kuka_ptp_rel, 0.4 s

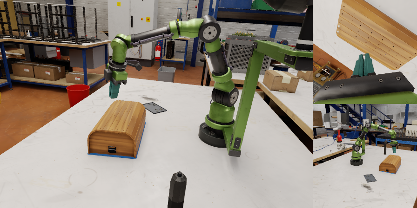R joints -50 28 -42 88 -12 72 -56, 465 115 198, 21 -16 -97, -69 67 -26, 6. Camera 163 890 493, 14 -92 -37, -98 -18 7

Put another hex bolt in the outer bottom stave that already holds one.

PTP_REL {A1 -3.02, A2 11.89, A3 5.18, A4 -17.95, A5 -9.59, A6 16.84, A7 -17.30}
GRIP(0.1)
